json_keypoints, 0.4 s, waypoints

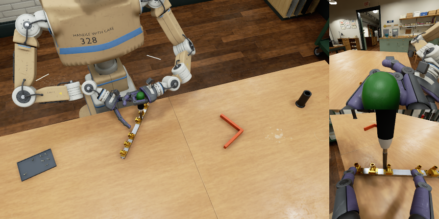R 398 27 51, 59 66 -47, 75 -67 0, 126, tips 0 -74 146, 0 74 147. L 434 -15 186, 18 -98 4, -98 -18 0, 0, tips 0 3 140, 0 19 69. Base. Camera 1150 -151 1131, -54 24 -81, 40 92 1
{"right": {"points": [327.6, -52.1, 107.2, 343.7, 75.6, 50.9, 452.6, -21.7, 50.7], "thumb": [0.0, -74.4, 146.2], "index": [0.0, 73.5, 146.5]}, "left": {"points": [413.4, 103.5, 181.1, 424.5, -16.3, 186.3, 444.2, -12.8, 186.2], "thumb": [0.0, 3.2, 140.3], "index": [0.0, 18.8, 68.9]}, "base": [0.0, 0.0, 0.000]}

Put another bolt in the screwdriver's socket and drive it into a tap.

{"right": {"points": [327.6, -52.2, 106.8, 343.6, 75.4, 50.4, 452.8, -21.7, 50.9], "thumb": [0.0, -75.0, 145.6], "index": [0.0, 73.7, 146.5]}, "left": {"points": [414.1, 103.7, 176.0, 424.5, -16.2, 180.2, 444.2, -12.8, 180.3], "thumb": [0.0, -3.1, 138.1], "index": [-2.0, -10.2, 18.9]}, "base": [-0.1, -0.6, 0.000]}
